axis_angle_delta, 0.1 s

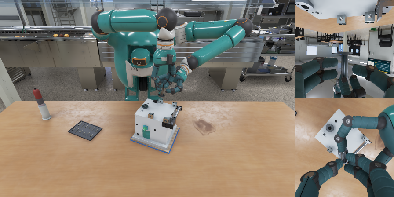R 504 101 302, -3 1 -100, -40 92 3, 1, tips 0 -11 145, 12 10 147, -12 5 146. L 499 98 270, 74 -63 -24, 65 76 1, 26, tips 0 22 129, 12 -21 131, -12 -21 131. Base. Camera 1094 40 607, -84 0 -54, 0 100 0

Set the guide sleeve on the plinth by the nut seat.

right position: 0.0 0.0 0.0; gripper: 0.0; thumb: 0.0 0.4 -0.1; index: 0.0 -0.6 -0.2; middle: 0.0 0.0 0.0
left position: -0.1 0.2 0.0; gripper: 2.6; thumb: 0.0 0.0 0.0; index: 0.0 0.0 0.0; middle: 0.0 0.0 0.0
